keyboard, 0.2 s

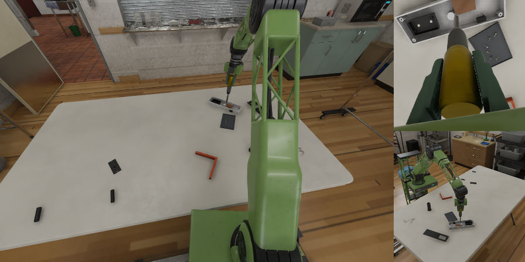R 225 547 922, -8 99 -12, 84 0 -54, 34. Base. Head 2 48. Camera 747, 0 74 67, 100 0 0

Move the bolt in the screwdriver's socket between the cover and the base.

> x34
